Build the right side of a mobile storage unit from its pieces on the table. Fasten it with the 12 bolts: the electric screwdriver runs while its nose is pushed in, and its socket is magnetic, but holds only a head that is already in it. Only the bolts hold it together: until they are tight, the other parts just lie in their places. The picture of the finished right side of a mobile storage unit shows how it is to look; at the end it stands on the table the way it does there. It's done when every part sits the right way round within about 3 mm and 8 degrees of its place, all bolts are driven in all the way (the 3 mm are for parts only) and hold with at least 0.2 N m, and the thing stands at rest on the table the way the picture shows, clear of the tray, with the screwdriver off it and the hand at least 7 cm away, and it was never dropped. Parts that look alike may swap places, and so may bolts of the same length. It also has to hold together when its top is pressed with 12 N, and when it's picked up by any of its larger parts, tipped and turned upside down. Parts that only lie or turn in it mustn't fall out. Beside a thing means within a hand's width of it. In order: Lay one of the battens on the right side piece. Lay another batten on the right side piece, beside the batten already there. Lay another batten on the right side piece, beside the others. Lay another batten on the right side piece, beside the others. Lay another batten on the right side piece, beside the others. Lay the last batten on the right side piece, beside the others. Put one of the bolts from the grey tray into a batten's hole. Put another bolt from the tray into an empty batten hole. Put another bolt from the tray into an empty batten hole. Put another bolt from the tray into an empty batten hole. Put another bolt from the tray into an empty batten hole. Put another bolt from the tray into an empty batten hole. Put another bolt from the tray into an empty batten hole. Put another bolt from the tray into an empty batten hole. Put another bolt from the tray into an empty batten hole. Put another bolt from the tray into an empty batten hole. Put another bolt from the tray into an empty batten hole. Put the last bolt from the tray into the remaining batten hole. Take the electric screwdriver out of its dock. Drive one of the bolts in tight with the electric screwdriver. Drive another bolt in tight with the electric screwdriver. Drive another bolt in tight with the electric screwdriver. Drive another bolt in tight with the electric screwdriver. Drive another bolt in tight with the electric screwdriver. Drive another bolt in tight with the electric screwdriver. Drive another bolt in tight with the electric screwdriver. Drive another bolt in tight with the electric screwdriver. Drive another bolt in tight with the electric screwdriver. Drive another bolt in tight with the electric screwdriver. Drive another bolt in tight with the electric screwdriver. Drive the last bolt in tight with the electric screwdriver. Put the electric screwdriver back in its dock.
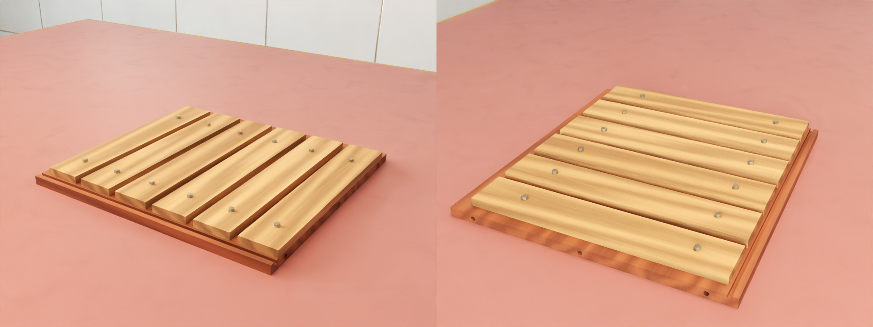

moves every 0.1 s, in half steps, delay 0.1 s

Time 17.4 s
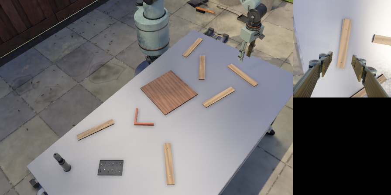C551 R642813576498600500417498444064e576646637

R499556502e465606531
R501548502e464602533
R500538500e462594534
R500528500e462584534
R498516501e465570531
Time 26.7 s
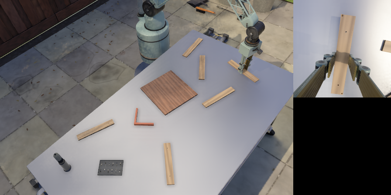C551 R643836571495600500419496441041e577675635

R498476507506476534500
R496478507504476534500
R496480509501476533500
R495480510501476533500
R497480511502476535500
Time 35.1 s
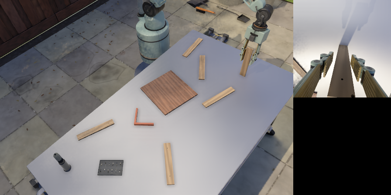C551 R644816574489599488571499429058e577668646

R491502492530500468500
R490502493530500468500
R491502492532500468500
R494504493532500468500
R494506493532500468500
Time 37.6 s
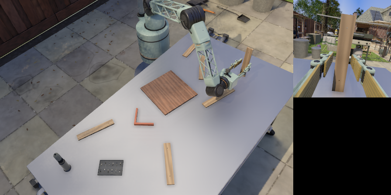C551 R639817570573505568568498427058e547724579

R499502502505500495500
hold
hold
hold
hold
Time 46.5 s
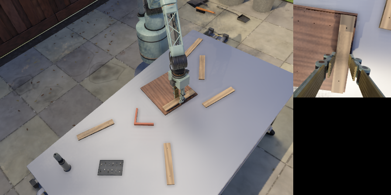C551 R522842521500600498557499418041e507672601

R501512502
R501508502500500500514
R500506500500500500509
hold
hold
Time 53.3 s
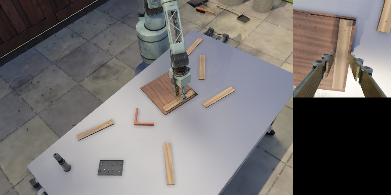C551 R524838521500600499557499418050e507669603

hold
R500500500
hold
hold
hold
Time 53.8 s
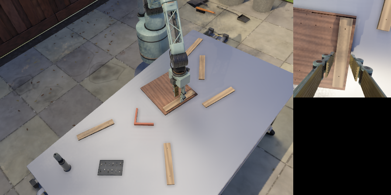C551 R523837521500600498557499418050e507669603

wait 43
R500498500500502500514
R498480499500506500500
R491458496500510500500
R470448490500522500500
R452454485500532500500
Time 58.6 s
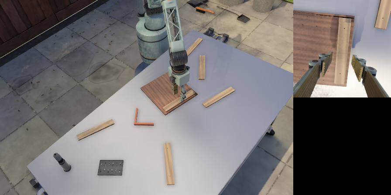C551 R522832520500600498553499415064e506667605

R438470480502538499500
R436482479502540499500
R435494477500540500500
R436500479500540500500
R436502481501540502500
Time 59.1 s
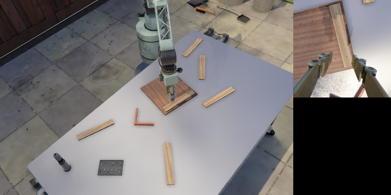C551 R507826515500600499520499402064e497666606

R437502483501540502500
R441500482499538502500
R443500481499538502500
R447500482501540502500
R445500482501540502500
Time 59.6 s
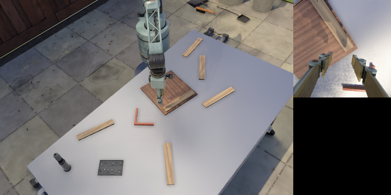C551 R491826509500600499484499401064e489668603

R445500482499538502500
R445502482499538502500
R446500484498540501500
R446500484500540500500
R446500486500538500500
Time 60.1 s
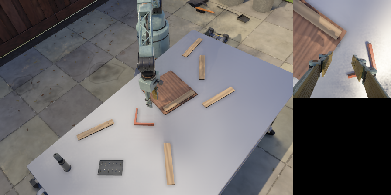C551 R477826504499600500450499413064e481671600

R449502483499538502500
R448500484499540502500
R449500483501540502500
R449502483501538502500
R452504485498538501500
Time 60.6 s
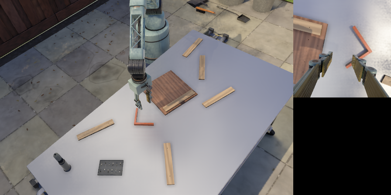C551 R463826499499600500423500436064e473674598

R452500485498540501500
R448498484499540502500
R448500484501538502500
R449502483501538502500
R448502484500538500500
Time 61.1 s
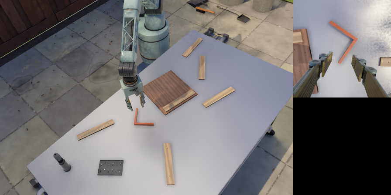C551 R450826494499600501406499467064e466678596

R449498483498540501500
R447498482498540501500
R447500482499538502500
R445504482501538502500
R446500484501540502500
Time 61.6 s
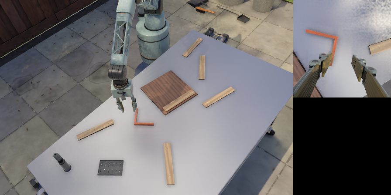C551 R436826490499600501400499502064e458682593

R445500482498540501500
R447504482498538501500
R444504481499538502500
R442502479501540502500
R443498483500540500500
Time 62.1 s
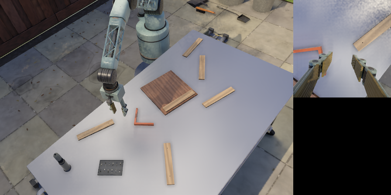C551 R420827485500600502407499537064e450689590

R441502482498538501500
R439500482499538502500
R440502478499538502500
R436500479499540502500
R431498478498540501500
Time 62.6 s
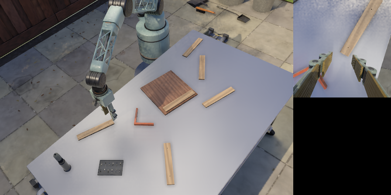C551 R404827480500600502426499567064e442698587

R431498478498538501500
R429502477498538501500
R435504477499532502500
R442504479499522502500
R465504487499510502500
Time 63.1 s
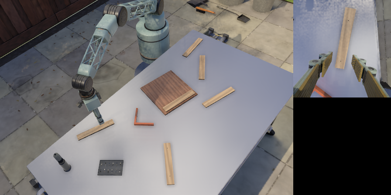C551 R386826475501600502452499588064e432710583

hold
hold
R500498500
R500500500500500500500
hold
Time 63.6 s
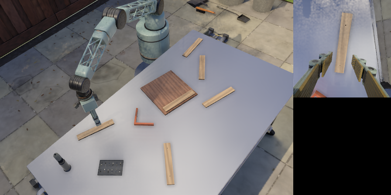C551 R383827474500600501454499589064e429714582

hold
hold
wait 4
R495506497
R485524492
R476546488
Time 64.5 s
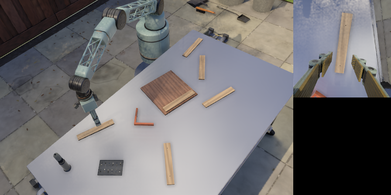C551 R382827474500600501454499589064e429715582

R471564485
R473568487
R479562492
R489550497
R495536497
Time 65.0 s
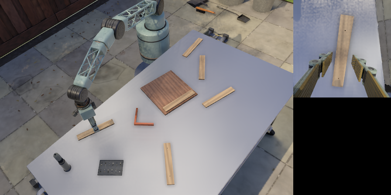C551 R376842471501600502454498589064e425729578

R499528498
R499514498
hold
hold
R500500500500500500461
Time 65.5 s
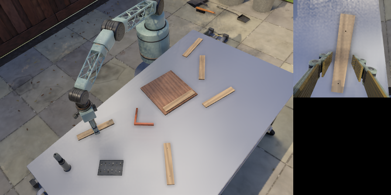C551 R376847471500600502454499589064e424732577

hold
hold
hold
hold
hold
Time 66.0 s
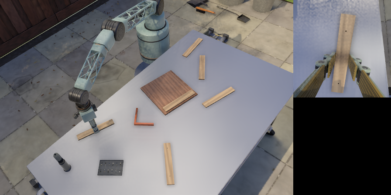C551 R376847471500600502454499589041e424732577

hold
hold
hold
hold
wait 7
R500494500
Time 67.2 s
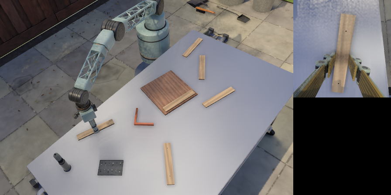C551 R376847471500600502454499589041e424732577

R501474502
R510454505
R532440516498500501500
R558446527500498500500
R579458536500498500500
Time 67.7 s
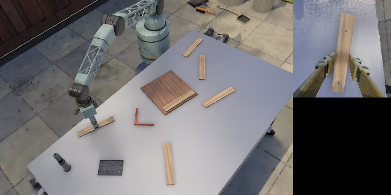C551 R380838473500600500454500589041e426724579

R592478538501498498500
R598490538501498498500
R598494538501496498500
R598498538501496498500
R597500541501498496500
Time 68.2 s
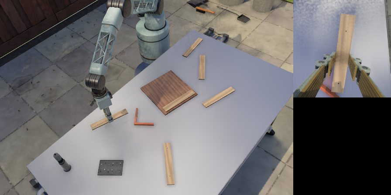C551 R404834482500600498452501587041e440699587

R599500542501498496500
R598498545501496496500
R600498544501496496500
R598498545
R598500543501498496500
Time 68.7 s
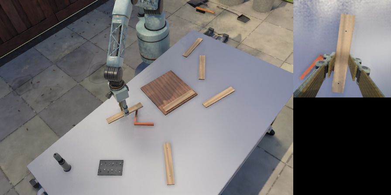C551 R429834493501600497450504586041e453683594

R597500541501496496500
R599500540501496496500
R602500544501496496500
R600496544
R598494545499496496500
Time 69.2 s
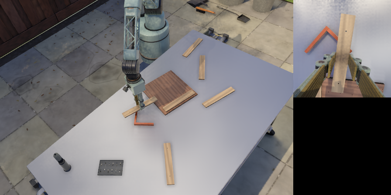C551 R455834504503600495447506585041e467673600

R598492545
R596494545501496496500
R596494543
R593496542501496496500
R597496541
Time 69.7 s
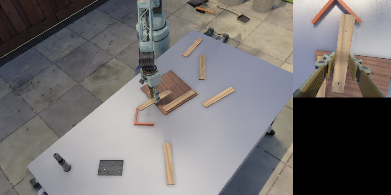C551 R481833515504600494445508583041e481664607

R599500540499498496500
R596504539499498498500
R586506540499496498500
R574512535
R562520528501498496500
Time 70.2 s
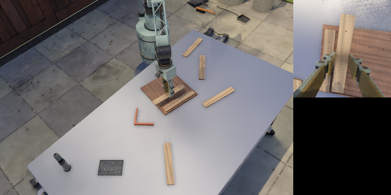C551 R505834525504600492443509582041e495659613

R542528515
R521530507
R506520500
hold
hold
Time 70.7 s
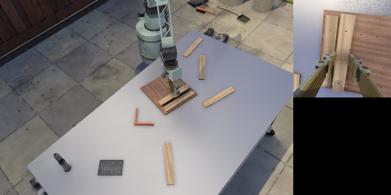C551 R512839528506600493443510582041e500661611

hold
R500500500
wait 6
R500500500
R502510501
R504520505
R504524505
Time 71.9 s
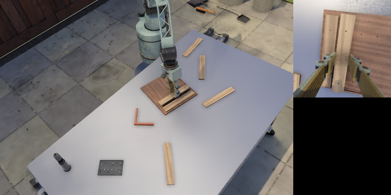C551 R513841528506600492443510582041e500661611

R499518504
R499510502
R498504501500500500515
R500502500502500499509
hold
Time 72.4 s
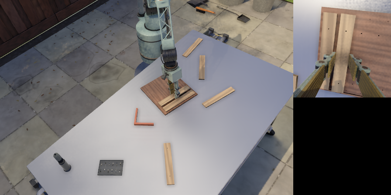C551 R513844529506600492443510581041e500662609

R500502500500500500500
hold
hold
hold
hold
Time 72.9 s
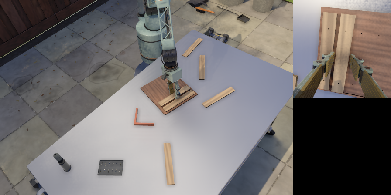C551 R513844529506600493443510582050e500663609

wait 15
R500490500
R502478499500500500464
R502478499505500503500
R499492498510500507500
R497506497513500509500
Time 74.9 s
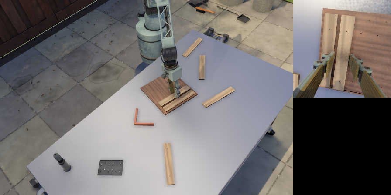C551 R513840529506600493443509582041e500661611

R499512498513500509500
R501512498
R502508499503500503500
R498500501
hold
